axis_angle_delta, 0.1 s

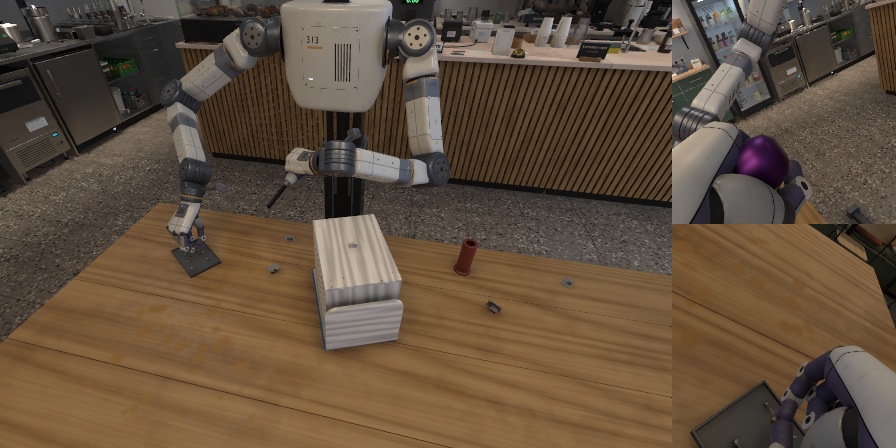R 486 -324 53, 5 10 -99, 98 -18 3, 0, tips 19 40 106, 20 53 107, 6 44 67, -10 42 60, -21 40 54. L 315 -40 237, -44 -22 -87, 25 90 -36, 0, tips 36 -63 103, 20 -34 73, 6 -34 72, -9 -31 65, -22 -30 62. Base. Camera 1101 232 712, -77 -17 -62, -22 98 0

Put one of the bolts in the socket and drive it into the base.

right position: 0.3 1.7 1.7; rotation: 0.22 0.15 0.96 8.0; thumb: 0.1 0.9 -0.5; index: 0.1 -0.8 -0.5; middle: 0.0 0.0 -0.1; ring: 0.0 0.1 -0.2; little: 0.0 0.0 0.0
left position: 0.0 0.0 0.1; rotation: 0.05 -1.00 0.01 0.3; thumb: -0.2 -1.1 -0.7; index: 0.2 -1.1 -1.9; middle: 0.2 -0.7 -1.8; ring: -0.1 -1.0 -1.1; little: 0.0 -0.9 -1.3
base: 0.0 0.0 0.0
